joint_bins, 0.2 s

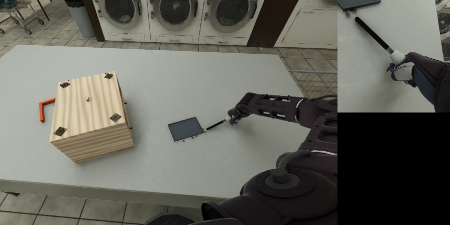R joints 36 77 -73 80 59 -40 20, 369 -515 13, -36 -23 -90, 93 -12 -34, 0, tips 30 53 86, 17 30 59, 5 29 59, -8 25 55, -18 25 54. Torso joints 693. Base. Head -26 51. Camera 119 -37 648, 56 -27 -78, -44 -90 0

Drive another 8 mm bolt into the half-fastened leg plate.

127 129 128 130 127 128 129 0 128 128 128 128 128 128 128 128 128 128 128 128 127 128 129 128 128 128 128 128 128
